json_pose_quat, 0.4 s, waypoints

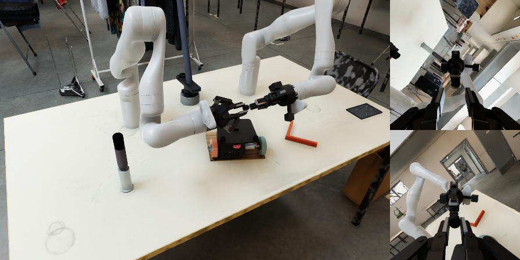R 520 -85 259, 0 100 0, 78 0 -63, 18. L 517 -2 260, -1 -100 0, 63 -1 78, 36. Camera 1190 -627 787, -71 39 -59, 48 88 1
{"right": {"position": [0.520, -0.085, 0.259], "rotation": [0.636, -0.639, -0.305, -0.307], "gripper": 0.018}, "left": {"position": [0.517, -0.002, 0.260], "rotation": [0.666, 0.668, 0.233, -0.237], "gripper": 0.036}}

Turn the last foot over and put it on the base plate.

{"right": {"gripper": 0.000}, "left": {"position": [0.519, -0.021, 0.261], "gripper": 0.037}}
